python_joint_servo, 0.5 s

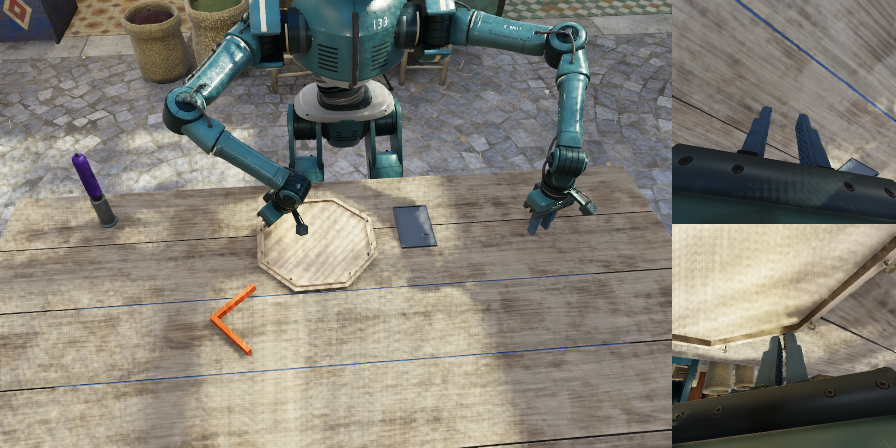R joints 82 37 -116 100 -90 91 19, 342 -242 42, -38 -37 -85, 72 -69 -2, 6. L joints 102 59 -125 80 -79 67 37, 494 421 113, 0 0 -100, 34 -94 0, 30. Torso joints 396. Base. Camera 1289 -153 1064, -66 6 -75, 9 100 0
right.servo_j([1.434, 0.645, -2.025, 1.749, -1.579, 1.588, 0.325])
right.gripper.move(0.006)
left.servo_j([1.774, 1.025, -2.182, 1.401, -1.382, 1.165, 0.650])
left.gripper.move(0.030)
torso.move(0.396)
base.move(0.000, 0.000, 0.000)

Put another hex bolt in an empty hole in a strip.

right.servo_j([1.428, 0.644, -2.026, 1.742, -1.580, 1.582, 0.321])
right.gripper.move(0.000)
